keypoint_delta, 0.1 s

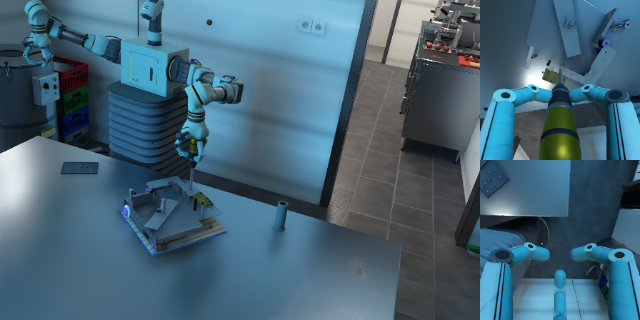R -819 676 2047, 0 100 0, -65 0 76, 36, tips 0 -26 133, 23 13 133, -22 13 133. L -79 763 1471, 1 100 2, -100 1 2, 28, tips 0 22 132, 18 -11 132, -20 -11 132. Base. Camera 1025, 5 46 89, 99 -11 0

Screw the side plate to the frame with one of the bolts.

R500500500503500497497500504t500500500i501500500m500500500 L500504500514499500485499500t501486490i475512479m522511483 B500500500
